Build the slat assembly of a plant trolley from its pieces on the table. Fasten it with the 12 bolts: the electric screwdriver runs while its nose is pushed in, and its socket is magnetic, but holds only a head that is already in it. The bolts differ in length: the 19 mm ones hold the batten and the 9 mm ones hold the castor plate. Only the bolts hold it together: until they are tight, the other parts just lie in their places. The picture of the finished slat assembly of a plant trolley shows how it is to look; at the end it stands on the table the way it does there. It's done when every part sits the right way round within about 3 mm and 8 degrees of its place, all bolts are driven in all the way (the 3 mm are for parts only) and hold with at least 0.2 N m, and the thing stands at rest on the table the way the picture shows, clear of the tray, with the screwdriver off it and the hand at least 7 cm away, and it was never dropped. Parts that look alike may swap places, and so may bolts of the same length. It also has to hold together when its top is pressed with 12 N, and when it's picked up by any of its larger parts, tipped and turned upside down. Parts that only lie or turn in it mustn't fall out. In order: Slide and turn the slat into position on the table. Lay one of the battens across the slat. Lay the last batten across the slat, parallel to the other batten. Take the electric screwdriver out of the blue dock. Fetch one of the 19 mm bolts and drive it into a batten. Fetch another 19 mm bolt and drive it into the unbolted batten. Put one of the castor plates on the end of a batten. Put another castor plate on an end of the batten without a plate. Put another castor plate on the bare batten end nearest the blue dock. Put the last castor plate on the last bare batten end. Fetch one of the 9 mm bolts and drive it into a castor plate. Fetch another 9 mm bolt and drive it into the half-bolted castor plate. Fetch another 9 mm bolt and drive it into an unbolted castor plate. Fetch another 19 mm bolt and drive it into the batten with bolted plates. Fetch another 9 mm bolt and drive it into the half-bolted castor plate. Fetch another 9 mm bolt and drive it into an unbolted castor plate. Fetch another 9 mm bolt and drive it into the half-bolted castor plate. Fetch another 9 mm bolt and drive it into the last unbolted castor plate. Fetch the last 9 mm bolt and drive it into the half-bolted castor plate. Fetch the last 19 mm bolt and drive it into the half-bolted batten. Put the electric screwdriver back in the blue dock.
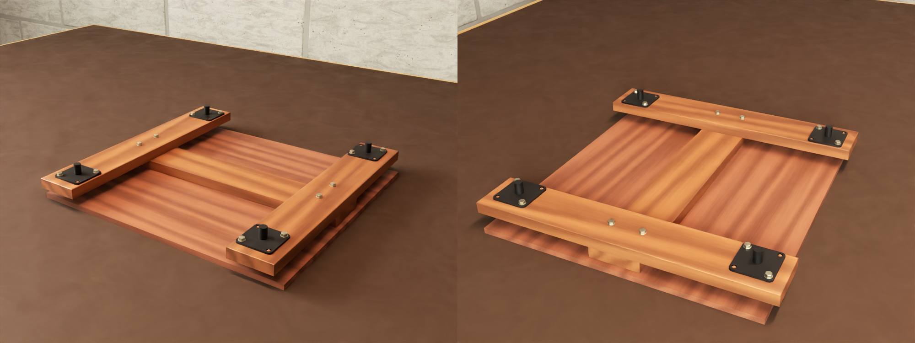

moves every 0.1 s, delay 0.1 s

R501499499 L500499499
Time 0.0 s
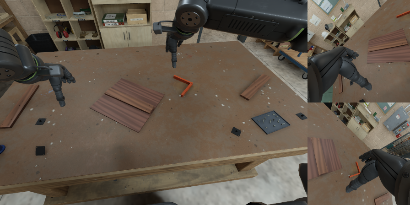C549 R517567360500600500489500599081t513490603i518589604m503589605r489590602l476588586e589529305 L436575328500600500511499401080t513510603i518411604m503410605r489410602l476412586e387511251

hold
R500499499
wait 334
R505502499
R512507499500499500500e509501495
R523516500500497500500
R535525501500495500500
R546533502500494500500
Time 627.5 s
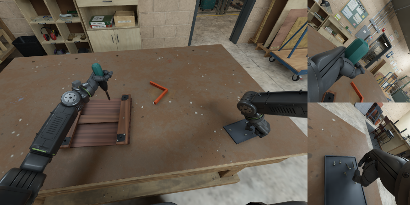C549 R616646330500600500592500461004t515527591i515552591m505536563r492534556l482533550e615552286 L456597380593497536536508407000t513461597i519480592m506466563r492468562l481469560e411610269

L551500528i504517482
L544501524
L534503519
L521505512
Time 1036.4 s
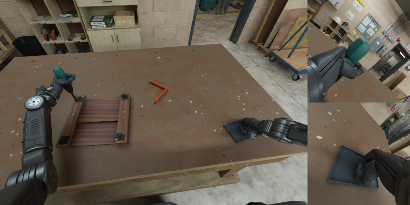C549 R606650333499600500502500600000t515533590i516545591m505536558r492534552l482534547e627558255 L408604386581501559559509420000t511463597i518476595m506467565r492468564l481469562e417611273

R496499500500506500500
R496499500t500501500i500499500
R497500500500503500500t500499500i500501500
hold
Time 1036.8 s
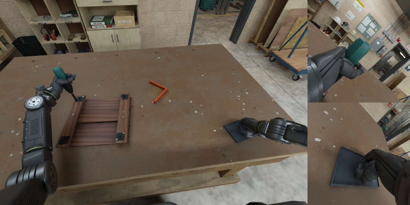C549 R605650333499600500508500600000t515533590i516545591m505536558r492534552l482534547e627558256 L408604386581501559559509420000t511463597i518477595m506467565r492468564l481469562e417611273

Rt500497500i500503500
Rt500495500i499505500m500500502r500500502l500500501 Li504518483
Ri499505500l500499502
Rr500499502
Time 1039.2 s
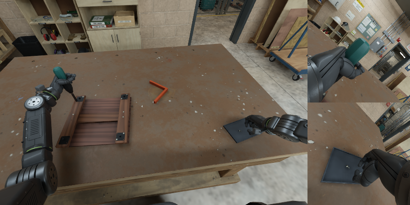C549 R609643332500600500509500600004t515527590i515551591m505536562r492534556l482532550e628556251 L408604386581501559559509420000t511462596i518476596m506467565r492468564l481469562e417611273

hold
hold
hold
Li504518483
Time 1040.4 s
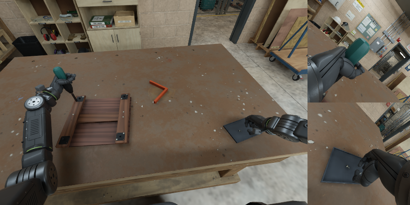C549 R609643332500600500509500600004t515527590i515551591m505536562r492534556l482532550e628556250 L408604386581501559559509420000t512463597i518477595m506467565r492468564l481469562e417611273

hold
hold
hold
hold
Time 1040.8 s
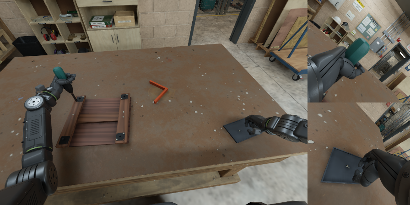C549 R609643332500600500509500600004t515527590i515551591m505536562r492534556l482532550e628556250 L408604386581501559559509420000t512463597i518477594m506467565r492468564l481469562e417611273

hold
hold
hold
hold
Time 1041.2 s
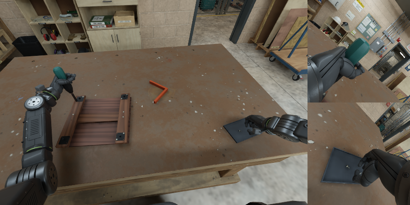C549 R609643332500600500509500600004t515527590i515551591m505536562r492534556l482532550e628556250 L408604386581501559559509420000t512463597i518477594m506467565r492468564l481469562e417611273

Li503517485
hold
hold
Li504519482
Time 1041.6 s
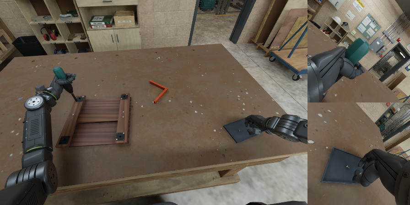C549 R609643332500600500510500600004t515527590i515551591m505536562r492534556l482532550e628556251 L408604386581501559559509420000t511463597i518476595m506467565r492468564l481469562e417611273

hold
hold
hold
hold
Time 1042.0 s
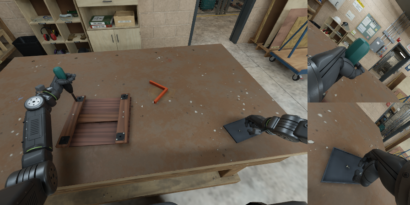C549 R609643332500600500510500600004t515527590i515551591m505536562r492534556l482532550e628556251 L408604386581501559559509420000t511463597i518477595m506467565r492468564l481469562e417611273

Li504518483
hold
hold
hold
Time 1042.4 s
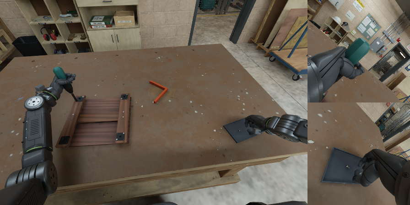C549 R609643332500600500509500600004t515527590i515551591m505536562r492534556l482532550e628556251 L408604386581501559559509420000t512463597i518477595m506467565r492468564l481469562e417611273

hold
R499499500500498500500t500505500i501495500
R498498499500495500500
R497498499500490500500
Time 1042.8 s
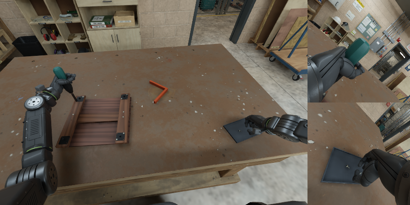C549 R609643332500600500509500600003t515528590i515551591m505536562r492534556l482532550e628556251 L408604386581501559559509420000t512463597i518477595m506467565r492468564l481469562e417611273

R496497499500484500500t500503500i500495500 Li504517484
R495497499500480500500t500503500i500496500
R494497498500477500500t500503500i500496500
R494497499500476500500t500504500
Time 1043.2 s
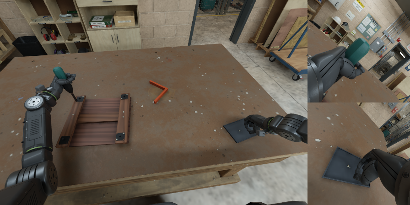C549 R608643332499600500495500600000t515533591i516544592m505536562r492534556l482532550e628556250 L408604386581501559559509420000t512463597i518477594m506467565r492468564l481469562e417611273

R495499499500475500500t500501499i500498499
R494499500500474500500t500504497i501495497m500500498r500500499l501501499
R494499500501474500500t501506496i502492495m500500497r500500497l501500498
R494500499501474500500t501507496
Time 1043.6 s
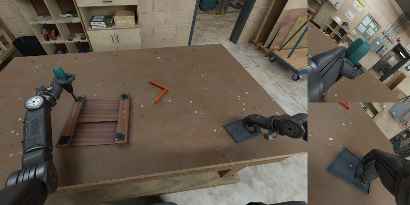C549 R607643331499600499469501595000t514534590i516543592m505536562r492534555l482533550e628555251 L408604386581501559559509420000t512463597i518477594m506467565r492468564l481469562e417611273

R494500499501474500500m500500497l500500498
R493501499501474500500m500500497r500500498l500500498 Li503517485
R493502500500474500500r500500498
R493502500500474500500m500500497r500500498l501500498
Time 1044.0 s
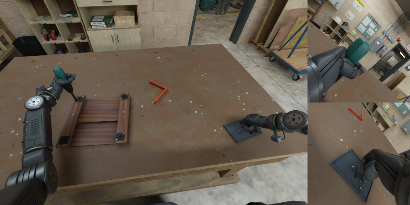C549 R605643331500600500444500583000t514534590i516543592m505536558r492534553l482533547e627556253 L408604386581501559559509420000t512463597i518477594m506467565r492468564l481469562e417611273

R493502499500474500500r500500498 Li504519482
R493503499501474500500m500500497r500500498l500501498
R493503499501474500500r500500498e495503519
R493504499500475500500m500501498r500500498
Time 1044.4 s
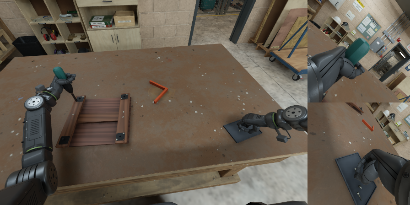C549 R603644331500600500423500564000t514534590i516543592m506536555r492534550l483533545e626558257 L408604386581501559559509420000t511463597i518477595m506467565r492468564l481469562e417611273

R494504498500477500500r500501498l500501499
R495506498500481500500m500501499 Li504518483
R496507498500485500500l500501499
R498509500r499501499
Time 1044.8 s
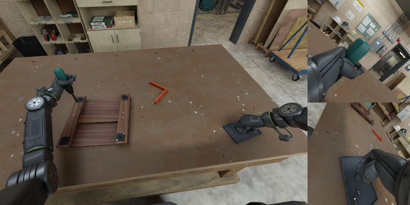C549 R602647330500600500409500542000t514534590i516543592m506537553r492534548l482534544e625560263 L408605386581501559559509420000t511463597i518477595m506467565r492468564l481469562e417611273

R499510502500495500500
R500509504
R501505507r500501499
R502502509
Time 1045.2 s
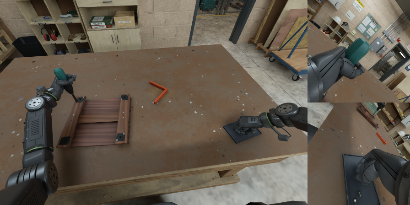C549 R602650331499600500406499535000t514534590i516543592m506538553r491535547l482535543e624562266 L408605386581501559559509420000t512463597i518477595m506467565r492468564l481469562e417611273

R503500510
R502499510 Li504517484
R503496509e497499509
R502492508500499499500
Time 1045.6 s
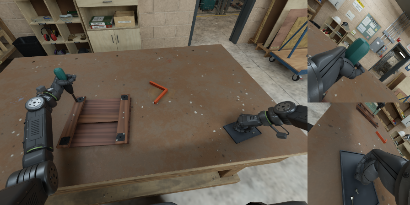C549 R603651334499600500406499534000t514534590i516543592m506538553r492536547l482535543e623564269 L408605386581501559559509420000t512463597i518477594m506467565r492468564l481469562e417611273

R502488506500498499500
R501488504500494499500
R501490504500489500500
R501492505500483500500
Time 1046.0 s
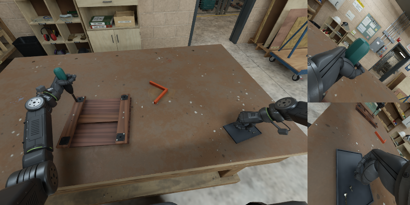C549 R604648336500600500405500532000t514534590i516543592m506538553r492536547l482535543e622562270 L408605386581501559559509420000t512463597i518477594m506467565r492468564l481469562e417611273

R502494507500479500500
R502495507500477500500t501505497i501494496r500500501 Li503517485
R503495506500477500500t500501498i500500498m500499504r500499503l500500501
R502496504500480500500t500495500i499506500m500499507r500498507l501498505
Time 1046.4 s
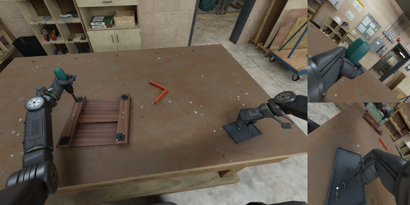C549 R605646338499600500401499513000t514534590i516543592m506538553r492536547l482535543e620564275 L408605386581501559559509420000t512463597i518477595m506467565r492468564l481469562e417611273

R501497503500485500500t500494500i499508500m500499508r500499505l501498506 Li504519482
R500498502499490499500t500494501i499507501
Rm500500503r500500502l500500503
hold
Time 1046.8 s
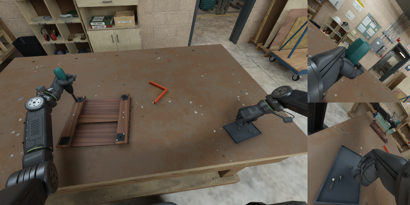C549 R606645339499600500400499494001t514529590i515550591m506536561r492534553l483533548e617565280 L408605386581501559559509420000t511463597i518477595m506467565r492468564l481469562e417611273

R499499500500499500500r500500502
Li504518483
R499499500r500500501
hold
